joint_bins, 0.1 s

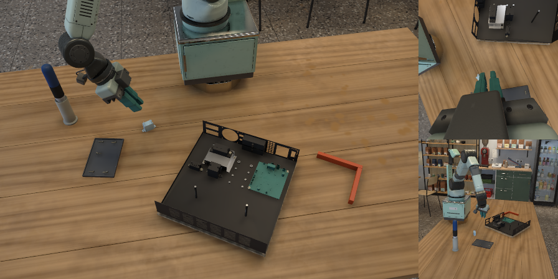R joints 51 39 1 111 23 54 -140, 299 -270 186, 2 48 -88, 96 -26 -11, 11. Camera 1050 -164 892, -64 8 -76, 15 99 -2

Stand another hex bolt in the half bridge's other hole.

138 143 130 109 128 142 119 30
